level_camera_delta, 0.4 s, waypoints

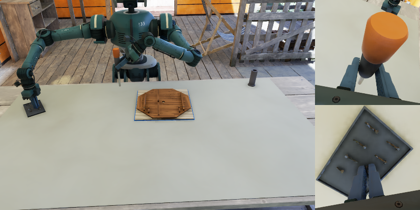R -722 778 1179, 1 100 -1, 9 1 100, 6. L -215 526 1172, -78 60 -16, -21 -1 98, 29. Base. Camera 793, -1 55 83, 100 1 0

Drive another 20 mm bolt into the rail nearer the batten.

R500499500500500500494 L500499500500500500471 B500500500
